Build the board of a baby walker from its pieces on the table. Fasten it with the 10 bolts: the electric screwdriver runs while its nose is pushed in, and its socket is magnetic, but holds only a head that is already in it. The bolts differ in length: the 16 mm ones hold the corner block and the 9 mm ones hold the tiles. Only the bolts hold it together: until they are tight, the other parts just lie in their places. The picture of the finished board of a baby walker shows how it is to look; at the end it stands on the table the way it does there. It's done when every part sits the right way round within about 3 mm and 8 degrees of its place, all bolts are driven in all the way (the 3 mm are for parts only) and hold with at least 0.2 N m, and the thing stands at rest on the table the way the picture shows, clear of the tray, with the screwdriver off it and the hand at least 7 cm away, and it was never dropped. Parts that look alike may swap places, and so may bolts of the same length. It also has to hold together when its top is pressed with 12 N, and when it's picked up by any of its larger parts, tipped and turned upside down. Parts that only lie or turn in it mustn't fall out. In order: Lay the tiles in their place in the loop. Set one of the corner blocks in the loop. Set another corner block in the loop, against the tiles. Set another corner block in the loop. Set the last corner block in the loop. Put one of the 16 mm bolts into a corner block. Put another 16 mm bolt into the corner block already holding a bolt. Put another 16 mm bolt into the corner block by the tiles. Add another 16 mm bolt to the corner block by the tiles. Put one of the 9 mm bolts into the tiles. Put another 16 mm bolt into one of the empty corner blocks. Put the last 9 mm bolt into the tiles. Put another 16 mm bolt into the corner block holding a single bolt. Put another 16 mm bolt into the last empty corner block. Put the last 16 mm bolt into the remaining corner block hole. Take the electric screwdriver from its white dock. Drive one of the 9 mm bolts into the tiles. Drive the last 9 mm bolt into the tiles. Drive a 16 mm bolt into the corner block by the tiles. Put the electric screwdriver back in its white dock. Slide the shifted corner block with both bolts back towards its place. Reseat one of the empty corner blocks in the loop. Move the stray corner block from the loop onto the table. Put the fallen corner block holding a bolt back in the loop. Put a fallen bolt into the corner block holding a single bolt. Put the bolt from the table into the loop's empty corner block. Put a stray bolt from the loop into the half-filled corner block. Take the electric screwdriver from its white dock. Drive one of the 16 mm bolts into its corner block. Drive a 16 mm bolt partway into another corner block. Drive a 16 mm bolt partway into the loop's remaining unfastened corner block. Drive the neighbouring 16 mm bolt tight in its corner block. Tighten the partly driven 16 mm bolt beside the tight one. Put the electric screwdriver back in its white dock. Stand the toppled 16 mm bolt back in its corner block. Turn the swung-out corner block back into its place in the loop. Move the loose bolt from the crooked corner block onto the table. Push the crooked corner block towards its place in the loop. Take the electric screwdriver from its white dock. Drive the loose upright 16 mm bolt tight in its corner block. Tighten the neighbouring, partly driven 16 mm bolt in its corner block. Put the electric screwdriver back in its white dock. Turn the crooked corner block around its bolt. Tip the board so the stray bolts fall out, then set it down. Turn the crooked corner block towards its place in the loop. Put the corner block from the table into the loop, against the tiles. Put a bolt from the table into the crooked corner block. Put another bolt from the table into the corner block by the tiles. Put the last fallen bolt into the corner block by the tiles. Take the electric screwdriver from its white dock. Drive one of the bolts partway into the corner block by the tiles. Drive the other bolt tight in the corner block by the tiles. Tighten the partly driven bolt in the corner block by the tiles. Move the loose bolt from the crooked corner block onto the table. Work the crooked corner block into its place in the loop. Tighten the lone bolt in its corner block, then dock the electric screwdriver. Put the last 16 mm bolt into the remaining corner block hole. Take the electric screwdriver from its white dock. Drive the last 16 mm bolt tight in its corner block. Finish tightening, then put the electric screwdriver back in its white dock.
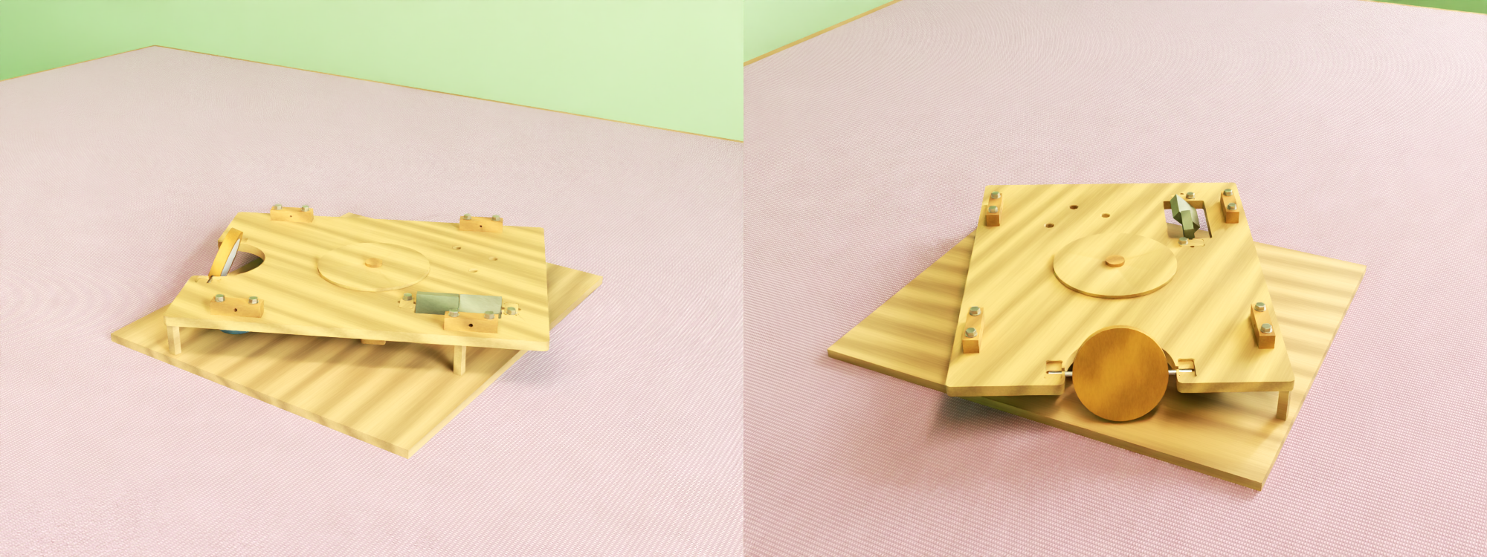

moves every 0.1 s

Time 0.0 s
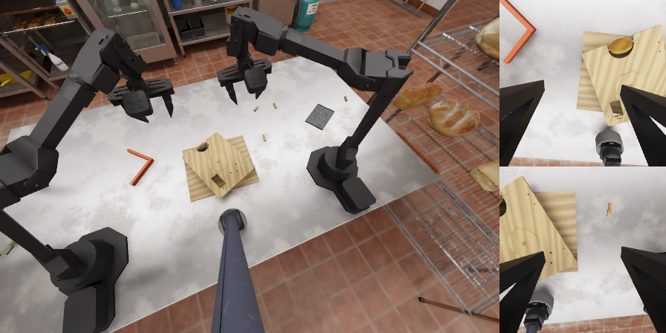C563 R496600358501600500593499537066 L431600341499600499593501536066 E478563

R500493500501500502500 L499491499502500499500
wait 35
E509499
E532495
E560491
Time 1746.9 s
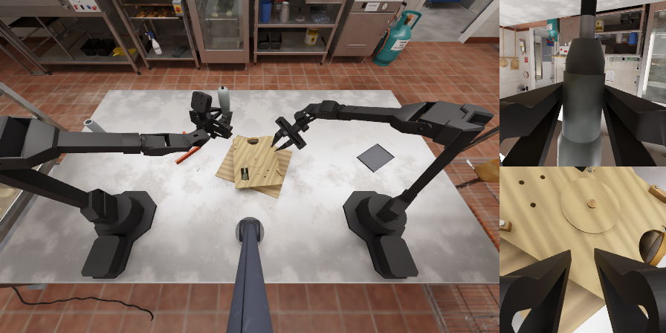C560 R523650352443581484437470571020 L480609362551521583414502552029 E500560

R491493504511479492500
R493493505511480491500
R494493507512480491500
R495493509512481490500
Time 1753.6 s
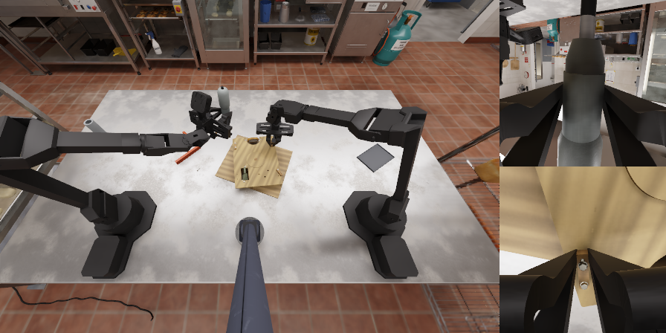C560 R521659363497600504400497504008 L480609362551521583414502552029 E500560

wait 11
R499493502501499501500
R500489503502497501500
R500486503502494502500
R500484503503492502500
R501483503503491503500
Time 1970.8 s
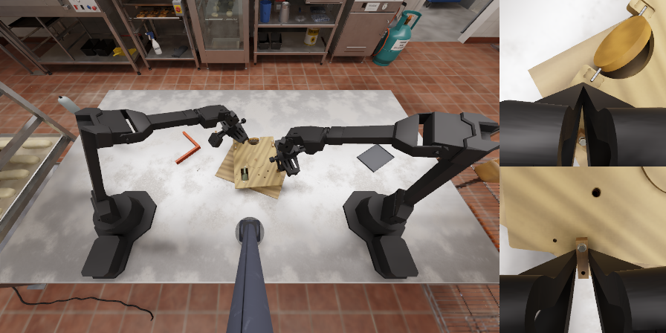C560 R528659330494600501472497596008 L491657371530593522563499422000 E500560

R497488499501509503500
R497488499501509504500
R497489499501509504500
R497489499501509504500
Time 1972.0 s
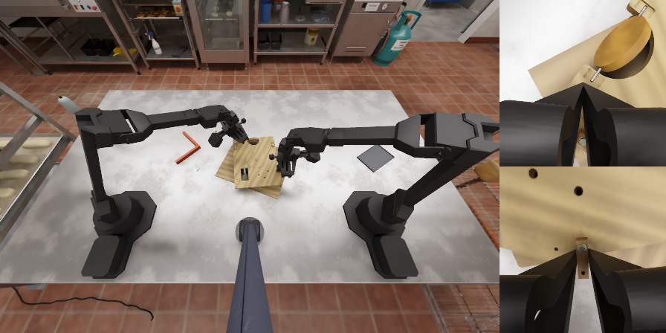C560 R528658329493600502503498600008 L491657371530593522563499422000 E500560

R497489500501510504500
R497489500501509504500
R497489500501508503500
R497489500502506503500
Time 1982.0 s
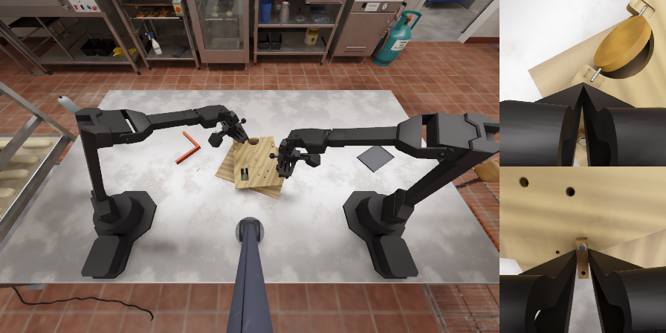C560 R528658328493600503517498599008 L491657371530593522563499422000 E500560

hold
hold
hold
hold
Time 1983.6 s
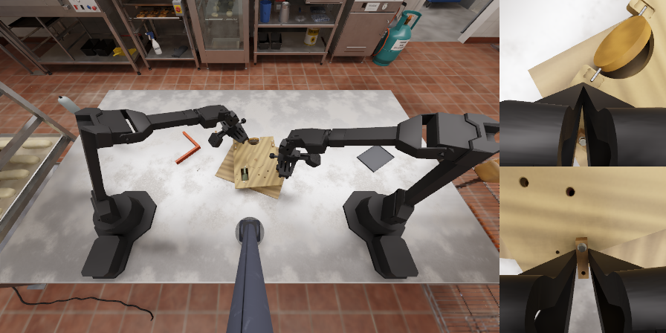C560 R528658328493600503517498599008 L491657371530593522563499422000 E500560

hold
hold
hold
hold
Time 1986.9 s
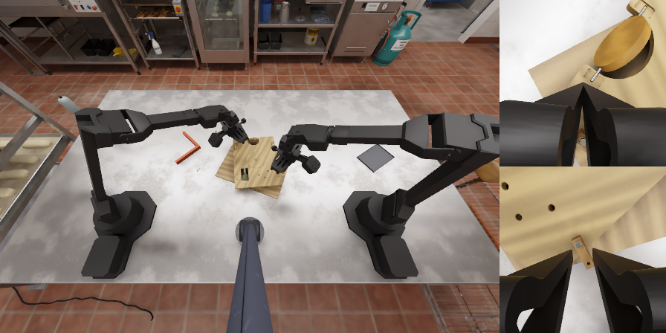C560 R528653329493600504559501581017 L491657371530593522563499422000 E500560

R495493503501513502500
R495493503501512501500
R495494503501512501500
R494494502500512502500
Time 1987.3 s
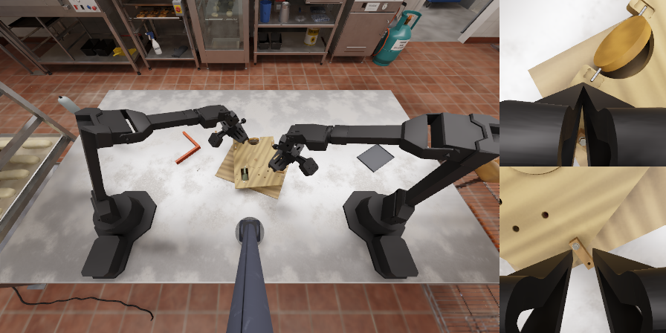C560 R527653329494600504570501571017 L491657371530593522563499422000 E500560

R494495502500512502500
R494494502500512502500
R494494502500512502500
R495494502500512502500
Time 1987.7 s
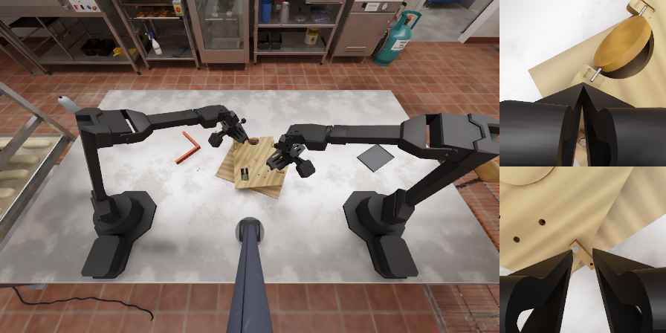C560 R527653329494600504580502560017 L491657371530593522563499422000 E500560

R495494502500511502500
R495494502500511502500
R494494502500511502500
R494494502500512502500
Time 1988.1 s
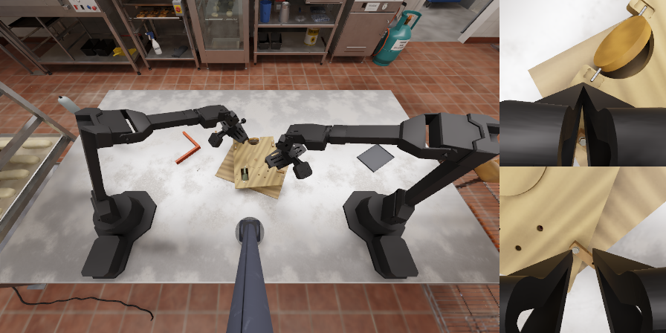C560 R527653329494600504587503549017 L491657371530593522563499422000 E500560

R494494502500511502500
R494494502500511502500
R494494501501511502500
R495494501501511502500
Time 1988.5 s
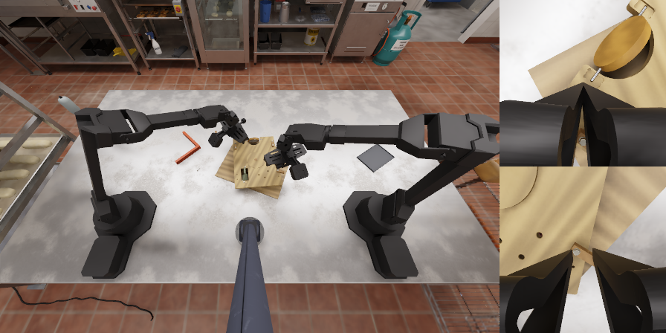C560 R527653329495600504593503536017 L491657371530593522563499422000 E500560

R495494501501510502500
R495494502500510502500
R495493502500510502500
R495493502500510502500
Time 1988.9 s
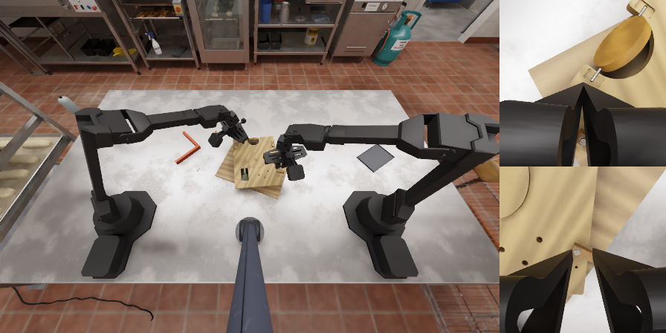C560 R526653329495600504597504525017 L491657371530593522563499422000 E500560

R495493502500510502500
R495494502500510502500
R495494502500510502500
R496494502500510502500
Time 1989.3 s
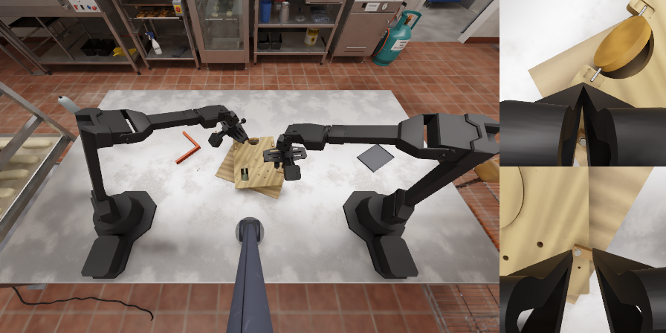C560 R526653329495600504599504514017 L491657371530593522563499422000 E500560

R496494502500510502500
R496494502500510502500
R495493502500509502500
R495493502500509502500
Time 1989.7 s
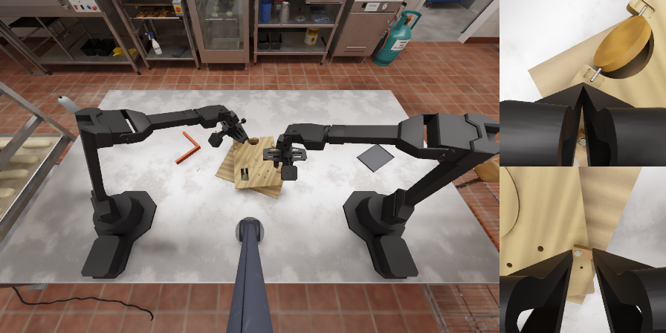C560 R526653329495600504600504503017 L491657371530593522563499422000 E500560

R495494502500509502500
R495494502500509502500
R495494502500509502500
R495494502500509502500
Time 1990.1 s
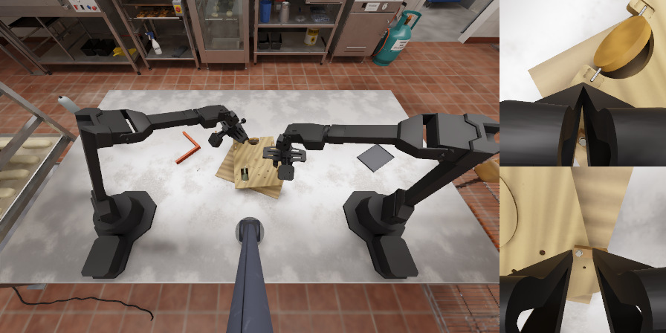C560 R526653329496600504600505493017 L491657371530593522563499422000 E500560

R495494501500509502500
R495494501501509502500
R495494501501508502500
R495494502501508502500
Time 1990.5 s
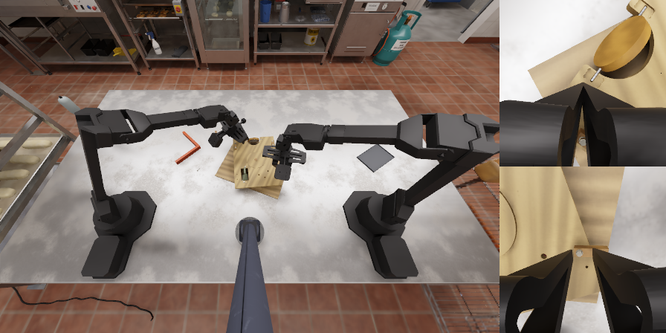C560 R526653329496600504598505482017 L491657371530593522563499422000 E500560

R495494502500507502500
R495494503500507502500
R495494503500507502500
R496494503500508502500
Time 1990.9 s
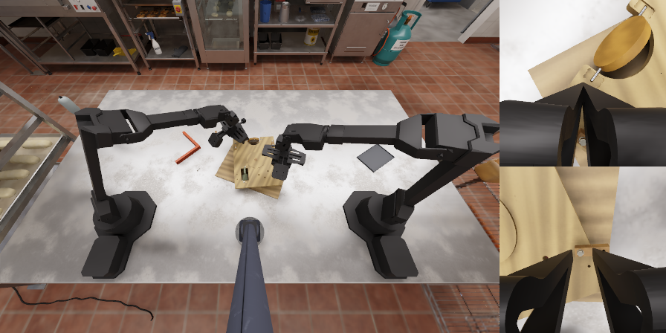C560 R526653329496600504597505475017 L491657371530593522563499422000 E500560

R496494502500508502500
R496494502501508502500
R496494502501508502500
R496494502501507502500
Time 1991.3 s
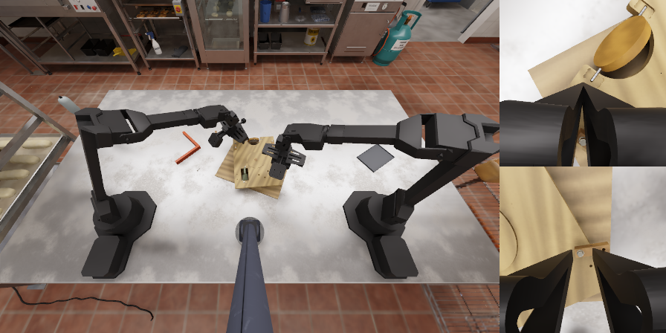C560 R526653329496600504594505466017 L491657371530593522563499422000 E500560

R495494502500506502500
R495494501500506502500
R495494501500506501500
R495494502501507501500
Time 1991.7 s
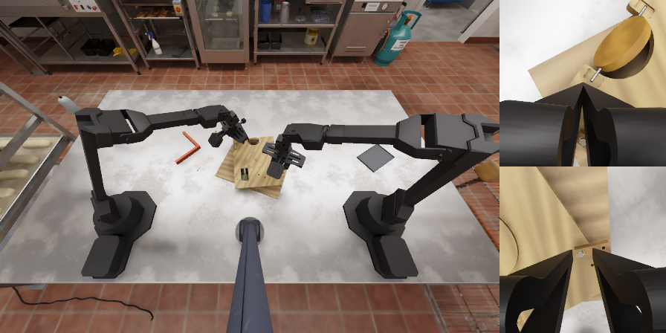C560 R526653329496600504591505459017 L491657371530593522563499422000 E500560

R495494502501506502500
R495494502501506502500
R495494502500506502500
R495493501500506502500
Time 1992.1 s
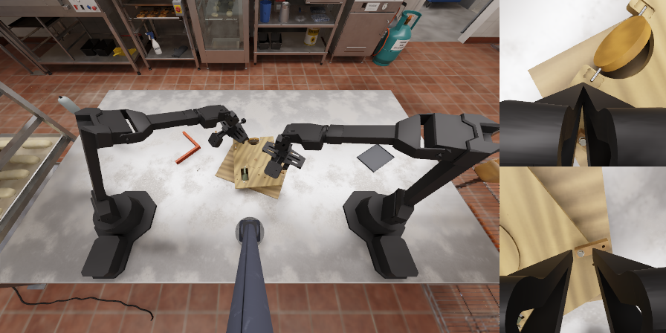C560 R526653329497600504588505453017 L491657371530593522563499422000 E500560

R495493501500506502500
R495494502500506502500
R494494502500506502500
R494494502500505502500
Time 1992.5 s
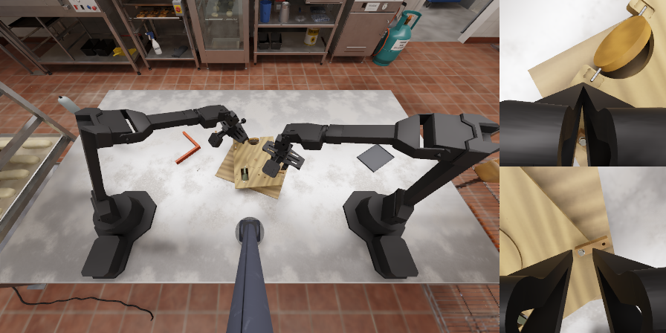C560 R525653329497600503585504447017 L491657371530593522563499422000 E500560

R495494501501505502500
R496494501501506502500
R496494501501506502500
hold
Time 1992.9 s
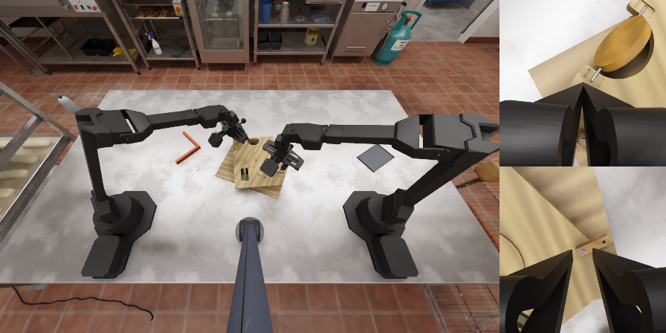C560 R525653329497600503581505441017 L491657371530593522563499422000 E500560

hold
hold
hold
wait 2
R496494501501502502500
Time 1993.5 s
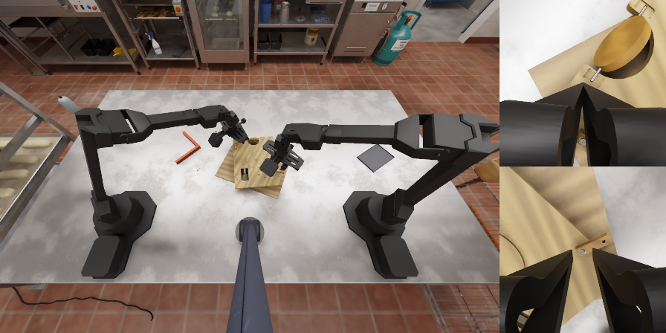C560 R525653329497600503581505441017 L491657371530593522563499422000 E500560

R496494502501503502500
R496494502500505502500
R496494502500505502500
R496494502500506502500
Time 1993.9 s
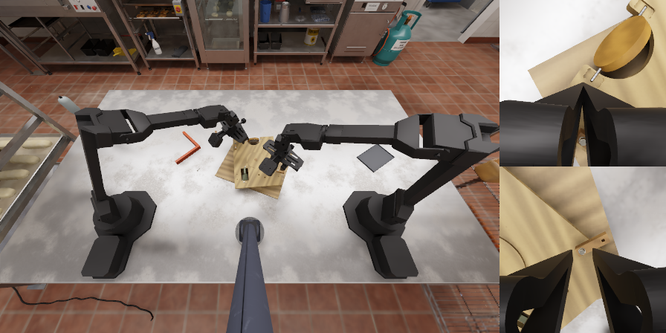C560 R525653329497600503578505437017 L491657371530593522563499422000 E500560

R496494502500506502500
R495494502501506502500
R495494502501506502500
R495494502501506502500
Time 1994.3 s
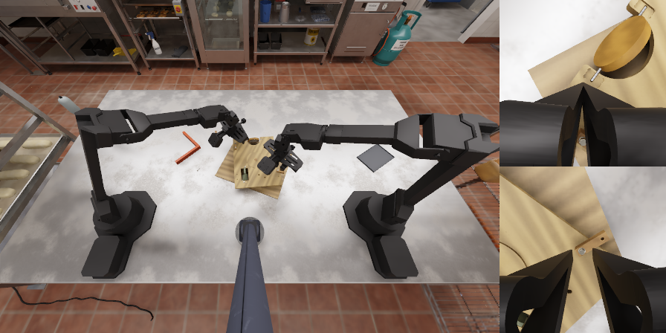C560 R525653329497600503573505432017 L491657371530593522563499422000 E500560

R495494502500505502500
R495494502500505502500
R495494502500505502500
R495494502500506502500
